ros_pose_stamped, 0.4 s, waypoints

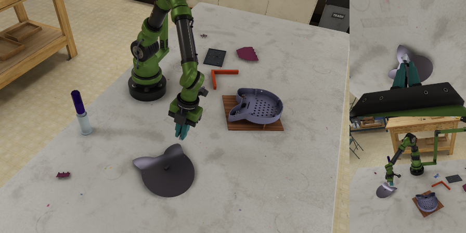R 290 -263 109, -7 -10 -99, 100 -5 -7, 10. Camera 542 -841 811, -31 64 -70, 90 44 1
pose: {position: {x: 0.2905, y: -0.2634, z: 0.1086}, orientation: {x: 0.722, y: 0.690, z: -0.061, w: 0.012}}
gripper: {position: 0.0101}

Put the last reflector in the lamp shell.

pose: {position: {x: 0.3302, y: -0.2120, z: 0.1136}, orientation: {x: 0.538, y: 0.842, z: -0.013, w: 0.029}}
gripper: {position: 0.0075}
